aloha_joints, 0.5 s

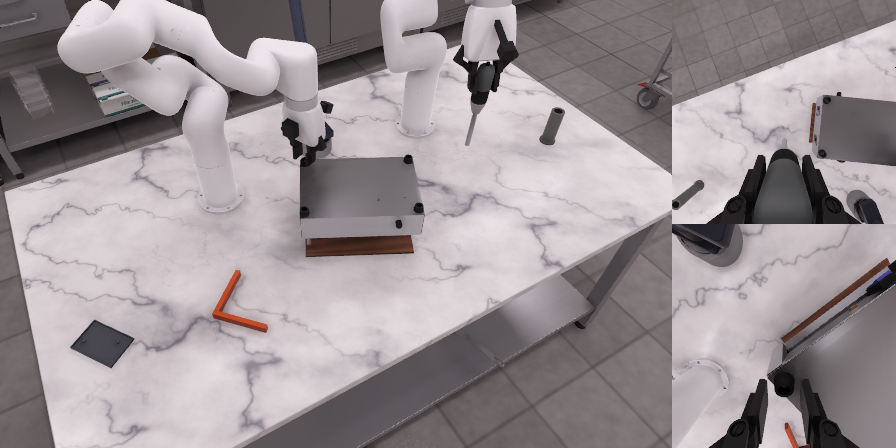R joints 61 -47 -7 159 -5 68 -57, 208 -136 198, 0 -1 -100, 91 42 -1, 33. L joints 10 -28 8 116 4 75 -4, 429 188 427, 27 -10 -96, -36 -93 -1, 36. Camera 1110 -552 1049, -58 33 -75, 49 87 0
[0.178, -0.488, 0.136, 2.019, 0.075, 1.308, -0.068, 0.41, 1.059, -0.816, -0.126, 2.782, -0.093, 1.180, -0.988, 0.37]

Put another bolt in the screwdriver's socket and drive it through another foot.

[0.178, -0.488, 0.136, 2.016, 0.075, 1.311, -0.068, 0.29, 1.059, -0.818, -0.127, 2.783, -0.094, 1.181, -0.989, 0.00]
